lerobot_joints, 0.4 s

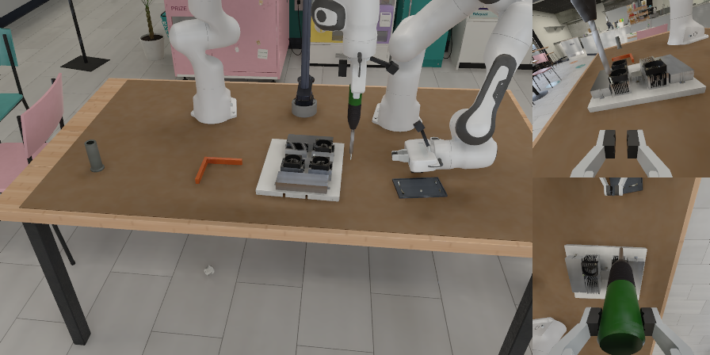R joints 24 26 34 89 -15 70 -29, 470 174 330, 0 1 -100, 100 0 0, 37. L joints -73 46 47 138 45 65 13, 452 313 102, -1 -100 -9, -97 3 -24, 11. Camera 1746 107 939, -80 -12 -59, -13 99 -3
{"right_j1.pos": 24.3, "right_j2.pos": 25.7, "right_j3.pos": 34.4, "right_j4.pos": 88.6, "right_j5.pos": -14.8, "right_j6.pos": 69.6, "right_j7.pos": -29.2, "right_grip.pos": 46, "left_j1.pos": -72.9, "left_j2.pos": 45.6, "left_j3.pos": 47.3, "left_j4.pos": 138.3, "left_j5.pos": 45.1, "left_j6.pos": 65.2, "left_j7.pos": 12.7, "left_grip.pos": 14}

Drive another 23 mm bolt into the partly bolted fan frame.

{"right_j1.pos": 17.0, "right_j2.pos": 17.8, "right_j3.pos": 34.3, "right_j4.pos": 99.9, "right_j5.pos": -10.6, "right_j6.pos": 65.4, "right_j7.pos": -35.7, "right_grip.pos": 0, "left_j1.pos": -74.8, "left_j2.pos": 43.7, "left_j3.pos": 50.1, "left_j4.pos": 139.8, "left_j5.pos": 43.0, "left_j6.pos": 60.4, "left_j7.pos": -2.0, "left_grip.pos": 14}
